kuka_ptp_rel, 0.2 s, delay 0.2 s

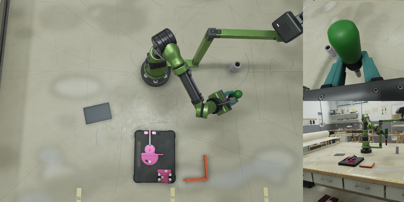R joints -11 3 22 115 38 81 47, 203 341 282, -35 75 -56, 91 42 0, 36. Camera 417 -34 1364, -18 1 -98, 0 100 1

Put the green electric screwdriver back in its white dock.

PTP_REL {A1 -4.03, A2 -0.55, A3 3.62, A4 0.95, A5 3.03, A6 -4.10, A7 2.83}
GRIP(20.3)
